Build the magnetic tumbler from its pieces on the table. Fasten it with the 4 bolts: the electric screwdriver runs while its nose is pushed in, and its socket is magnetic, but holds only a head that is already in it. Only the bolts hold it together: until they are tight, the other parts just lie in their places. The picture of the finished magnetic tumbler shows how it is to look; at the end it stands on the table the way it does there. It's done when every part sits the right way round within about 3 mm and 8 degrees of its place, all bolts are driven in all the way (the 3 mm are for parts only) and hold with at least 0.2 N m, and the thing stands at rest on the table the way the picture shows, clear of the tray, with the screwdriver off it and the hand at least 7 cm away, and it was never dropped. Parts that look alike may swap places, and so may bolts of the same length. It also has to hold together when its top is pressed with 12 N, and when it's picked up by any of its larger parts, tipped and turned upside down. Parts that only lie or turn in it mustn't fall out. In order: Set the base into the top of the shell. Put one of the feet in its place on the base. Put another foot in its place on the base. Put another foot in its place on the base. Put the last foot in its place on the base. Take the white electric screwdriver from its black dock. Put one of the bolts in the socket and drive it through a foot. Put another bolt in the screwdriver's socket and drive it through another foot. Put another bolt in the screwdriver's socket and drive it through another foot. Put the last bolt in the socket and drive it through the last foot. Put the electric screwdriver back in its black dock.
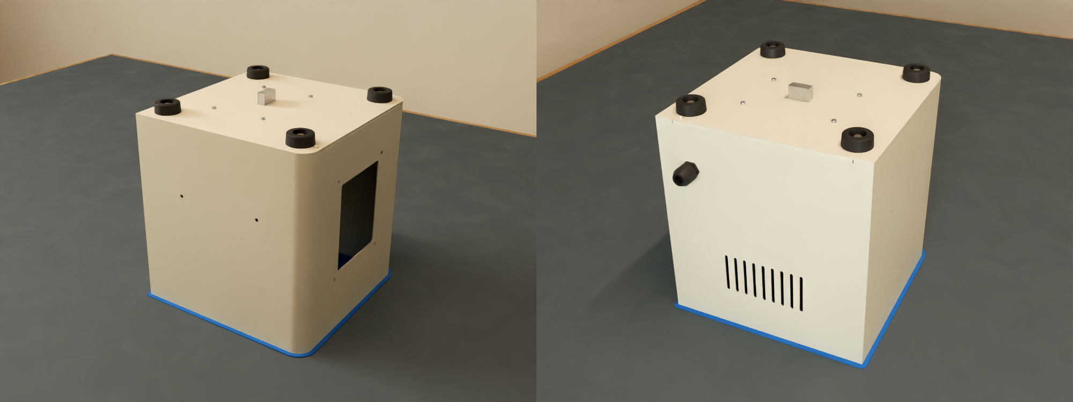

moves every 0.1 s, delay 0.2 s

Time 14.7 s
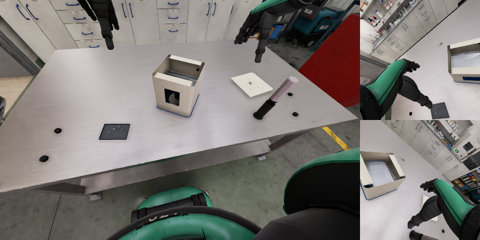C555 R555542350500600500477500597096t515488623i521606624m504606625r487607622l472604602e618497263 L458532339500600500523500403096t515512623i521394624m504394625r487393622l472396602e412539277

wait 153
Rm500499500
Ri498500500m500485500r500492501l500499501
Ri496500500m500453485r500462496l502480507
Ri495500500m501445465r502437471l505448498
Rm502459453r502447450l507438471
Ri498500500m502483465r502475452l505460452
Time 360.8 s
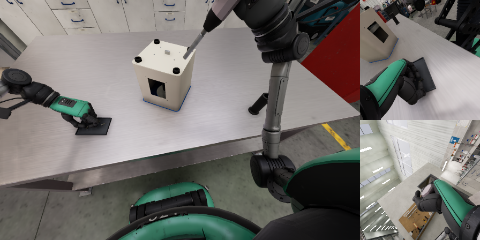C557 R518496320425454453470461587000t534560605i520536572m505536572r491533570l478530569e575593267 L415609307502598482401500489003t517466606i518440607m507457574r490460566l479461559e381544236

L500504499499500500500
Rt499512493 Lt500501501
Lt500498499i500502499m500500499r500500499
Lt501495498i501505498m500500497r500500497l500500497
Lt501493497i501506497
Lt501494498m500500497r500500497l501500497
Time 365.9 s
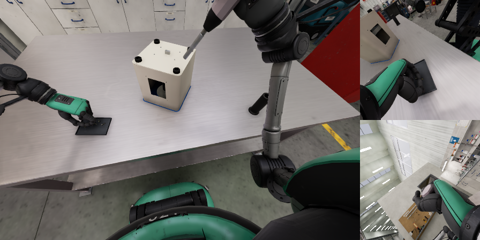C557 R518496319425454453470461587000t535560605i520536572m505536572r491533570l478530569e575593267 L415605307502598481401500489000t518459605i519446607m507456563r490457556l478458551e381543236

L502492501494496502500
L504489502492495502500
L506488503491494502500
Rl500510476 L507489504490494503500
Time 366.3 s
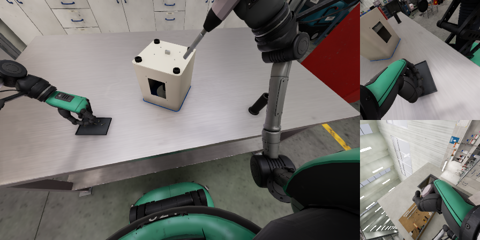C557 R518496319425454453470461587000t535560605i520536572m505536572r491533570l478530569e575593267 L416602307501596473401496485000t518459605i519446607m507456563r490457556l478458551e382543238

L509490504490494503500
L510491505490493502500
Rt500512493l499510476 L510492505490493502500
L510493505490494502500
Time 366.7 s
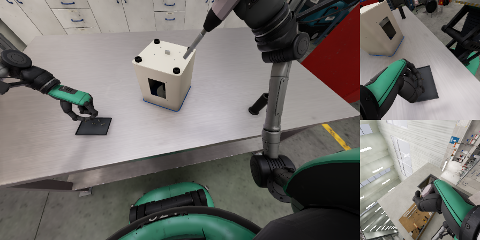C557 R518496319425454453470461587000t535560605i520536572m505536572r491533570l479530569e575593267 L419598308501591459403490476000t518459605i519446607m507456563r490457556l478458551e384542244

L510494505489494501500
L510494506489494501500
L511495506490493501500
L511495505490493501500
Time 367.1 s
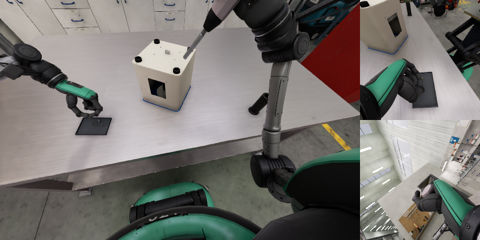C557 R518496319425454453470461587000t535560605i520536572m505536572r491533570l478530568e575593267 L424595310504583445406484469000t518459605i519446607m507456563r490457556l478458551e388543251

R499499499 L511495505490494500500e508498513
R497501498t499513492 L511495505490494500500
R494503497 L511495505490493500500
R490505496t498513492 L512495505490493499500
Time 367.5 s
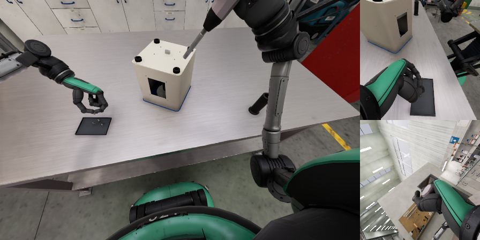C557 R517497319425454453470461587000t535560605i520536572m505536572r491533570l478530568e575593266 L429592312510573432410477462000t518459605i519446607m507456563r490457556l478458551e392542256

R484508495 L511496505490494499500
R479510495 L511496505490494499500
R475513494 L512496505490494499500
R472515492 L512497505490493499500
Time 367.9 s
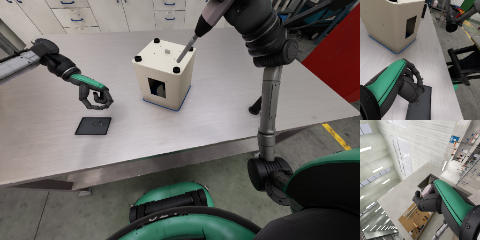C557 R510501317425454453470461587000t535560605i520536572m505536572r491533570l478530568e572595264 L434590315518562423414473457000t518459605i519446607m507456563r490457556l478458551e396543261

R470517491 L511496504490493498500
R468517491e493503488 L511496503490494498500
R468518492e499501491 L511496503490494498500
R469518493l498510477e501501494 L512497503490494498500
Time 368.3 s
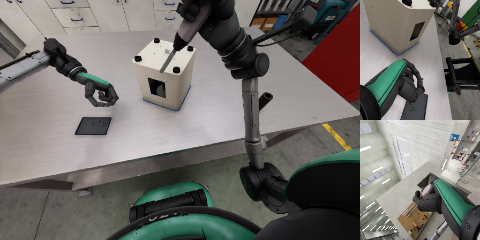C557 R498508314425454453470461587000t534560605i520536572m505536572r491533570l478530568e567597259 L439588316526550418417469454000t518459605i519446607m507456563r490457556l478458551e400545264

R469520494e499502495 L512498503490493497500
R469519494e499501497 L511498503490493497500
R469519494l499510477e500501499 L511498503490494497500
R471520494e500500500 L511498502490494496500
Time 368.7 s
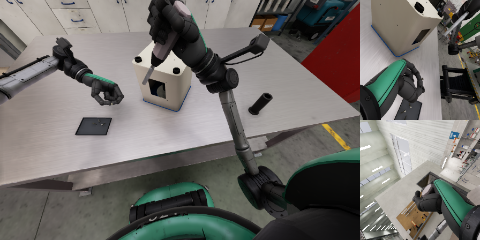C557 R485517312425454453470461587000t534560605i520536572m505536572r491533570l478530568e566598256 L444587318537536414420465451000t518459605i519446607m507456563r490457556l478458551e403547267

R475518495e499500500 L512498501490493496500
R479515495t499513492e497500500 L513499500490493496500
R483512497r499507477 L512499499491494496500
R488509498 L511499498492495496500
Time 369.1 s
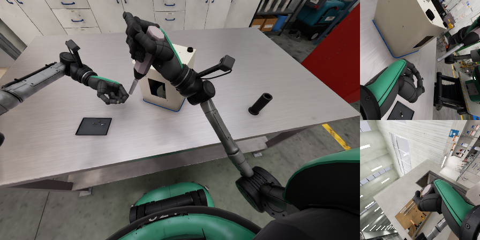C557 R474525309425454453470461587000t535560605i520536572m505536572r491533570l478530568e564599255 L450586319547521414423462449000t518459605i519446607m507456563r490457556l478458551e405550267

R493505498i500507480e499500500 L507500497494496497500
R497503498e505499503 L503501498497497499500
R498501498m501505479e506499504 L501500498
Rr500507477 L501499498
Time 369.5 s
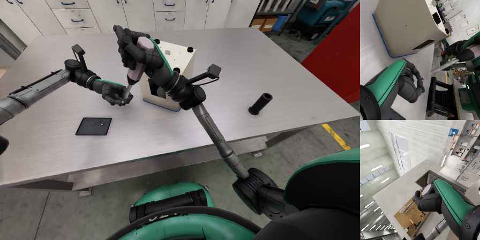C557 R470528309425454453470461587000t534560605i519536572m505536572r490533570l478530568e563599255 L453586318553511416424461448000t518459605i519446607m507456563r490457556l478458551e405553266

R499499499e504499503 L501499499
R500499499
hold
hold
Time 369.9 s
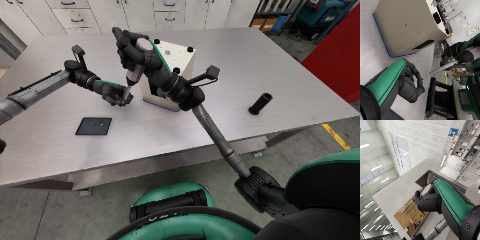C557 R470528309425454453470461587000t535560605i519536572m506536572r491533570l478530568e564599256 L454586318553511416424461448000t518459605i519446607m507456563r490457556l478458551e404553265

Rm500505479l500510476
Rt500513491
hold
Ri501507480l499510476
hold
hold
Rt499512493
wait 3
Rt498512493
hold
hold
Li501504498
hold
hold
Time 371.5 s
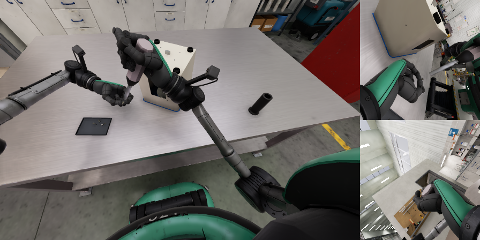C557 R470528309425454453470461587000t534560605i520536572m505536572r491533570l478530568e564599256 L454586318553511416424461448000t518459605i519446607m507456563r490457556l478458551e404553265

hold
hold
hold
Rt499512493
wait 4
Rl498510477
hold
hold
Rl499510477 Lt500497499
hold
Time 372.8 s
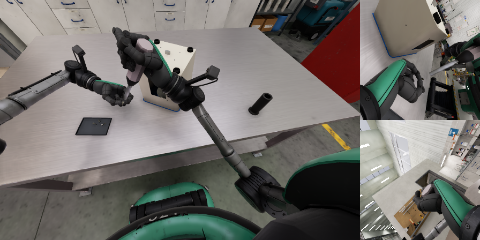C557 R470528309425454453470461587000t534560605i520536572m505536572r491533570l478530568e564599256 L454586318553511416424461448000t518459605i519446607m507456563r490457556l478458551e404553265

hold
hold
Rt500512492
hold
hold
hold
Rt499512493
hold
Rl499510476
hold
hold
Rt498512493
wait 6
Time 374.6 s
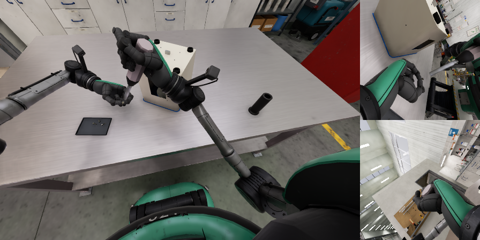C557 R470528309425454453470461587000t535561604i520536572m505536572r491533570l478530568e564599256 L454586318553511416424461448000t518459605i519446607m507456563r490457556l478458551e404553265

Rl500510476
hold
Rm500505479
Rt499512493l499510476
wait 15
Rt500512492
hold
Rl499510477
L500500500500499499500
Rt499512493 L500499500501497499500
L500498499502495500500
L500498499504493500500
L500498499506491499500
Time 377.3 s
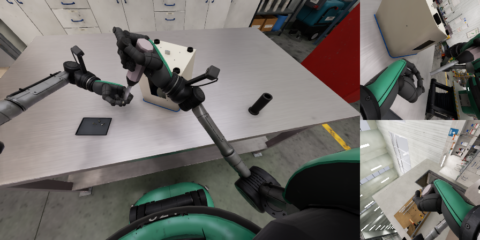C557 R470528309425454453470461587000t535560605i520536572m505536572r491533570l478530568e564599256 L454585318557513419427462443000t518459605i519446607m507456563r490457556l478458551e402553263

L500498499506489498500
L500498499506489498500e483505478
Rt498512493 L501497499506489499500
L501497500506489499500
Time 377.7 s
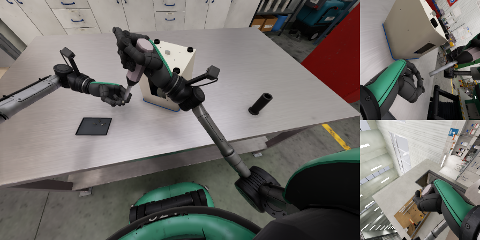C557 R470528308425454453470461587000t535560605i520536572m505536572r491533570l478530568e564598256 L455585318569518430436470429000t518459605i519446607m507456563r490457556l478458551e395554255

L501497500506489499500
L501498499506489499500
L500497499506489499500
L501498498506489498500
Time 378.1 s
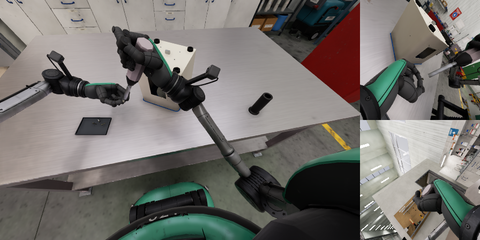C557 R470528308425454453470461587000t534560605i520536572m505536572r491533570l478530568e564599256 L455584319579523444448477417000t518459605i519446607m507456563r490457556l478458551e389554246

L501498498506489498500
L501498499506489499500
L501498499506490499500
Rt499512493 L502498499506490499500
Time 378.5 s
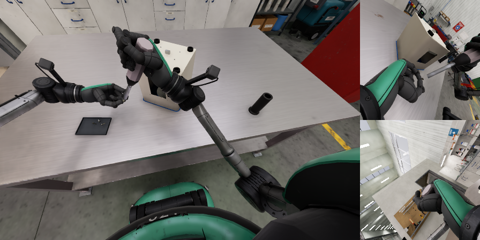C557 R470528308425454453470461587000t534560605i520536572m505536572r491533570l478530568e564599256 L456584319588526460462486408000t518459605i519446607m507456563r490457556l478458551e385554237

L502498499505492499500
L501498499503494499500
L500498499
hold
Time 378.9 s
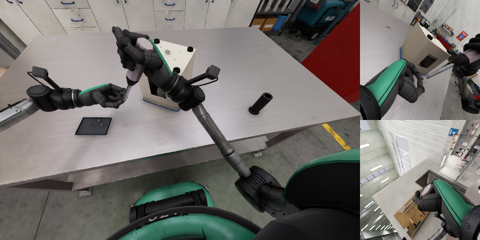C557 R470528308425454453470461587000t534560605i520536572m505536572r491533570l478530568e564599256 L457583319592527471472492404000t518459605i519446607m507456563r490457556l478458551e383554231

hold
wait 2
Lt501497498
Rt500512492
hold
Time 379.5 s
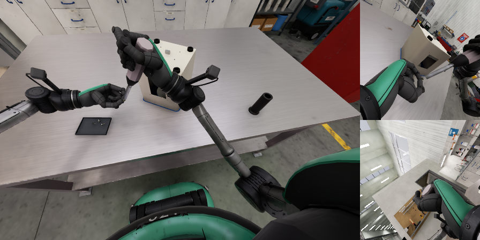C557 R470528308425454453470461587000t534560605i520536572m505536572r491533570l478530568e564599256 L457583319592527471472492404000t518459605i519446607m507456563r490457556l478458551e383554230

Li500503498
hold
Rt499512493
hold
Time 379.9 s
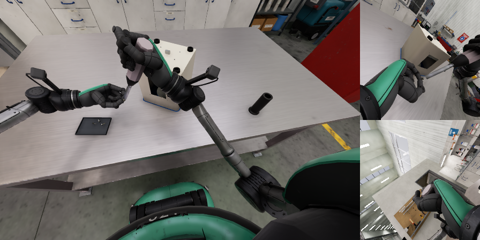C557 R470528308425454453470461587000t534560605i520536572m506536572r491533570l478530568e564599256 L457583319592527471472492404000t519460605i519447607m507456563r490457556l478458551e383554231

hold
hold
hold
hold
Rt498512493m501505479
hold
hold
hold
hold
Rm500505479
hold
hold
Rt499512493
Lt500497499
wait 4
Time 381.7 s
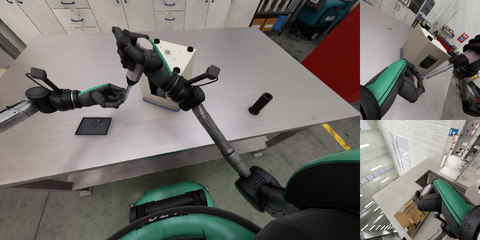C557 R470528308425454453470461587000t534560605i520536572m505536572r491533570l478530568e564599256 L457583319592527471472492404000t519459605i519447607m507456563r490457556l478458551e383554231

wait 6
Rt500512492
hold
hold
hold
Rt499512493
hold
hold
hold
hold
Rt498512493
Lt500496498i501504498
L501498499500500497500t500495497i501505497e503507498
L502497499499500494500
L502497499498499492500t500494497i501506497
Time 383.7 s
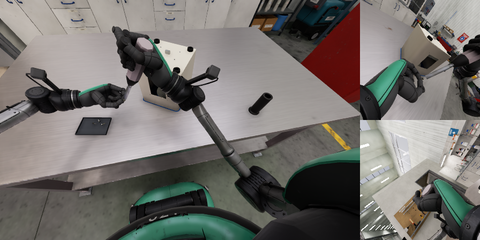C557 R470528309425454453470461587000t534560605i520536572m505536572r491533570l478530568e564599256 L457582319593524471472493404000t519459605i519446607m507456563r490457556l478458551e383555230

L502498499498499492500e504512498
L502498499498500493500
L502499500498500495500
L502498500e504508499
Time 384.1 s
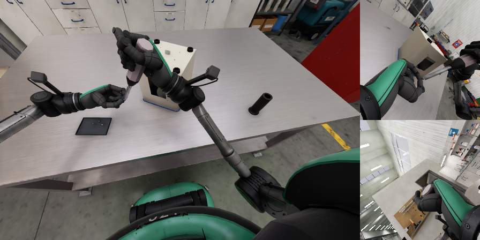C557 R470528308425454453470461587000t534560605i520536572m505536572r491533570l478530568e564599256 L458581319595514471472493404000t519459606i519447607m507456563r490457556l478458551e385559229

L502498500500500499500
hold
hold
Rt499512493
